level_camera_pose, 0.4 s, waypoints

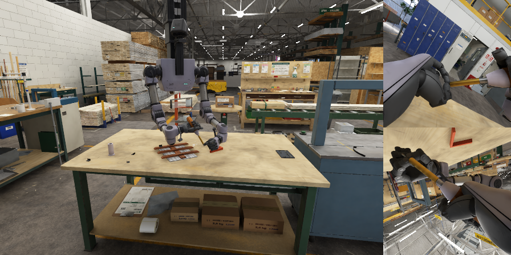R 69 350 1399, 84 -50 -20, 44 41 80, 0, tips 36 62 103, 21 37 69, 5 35 69, -11 31 65, -25 29 62. L 79 486 1351, -91 24 -35, -30 22 93, 0, tips 16 -41 107, 21 -52 109, 5 -44 67, -12 -41 60, -27 -39 54. Base. Camera 1384, 0 26 97, 100 0 0
R517587600584450480544541580000t500500500i500500500m500500500r500500500l500500500 L520621588409524465470522593000t500500500i500500500m500500500r500500500l500500500 B500500500

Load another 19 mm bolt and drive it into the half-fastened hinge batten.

R518587600584450480544541580000t499502500i501507487m500510488r499509487l498509487 L520622587409524465470522593000t502497499i500503498l500500499
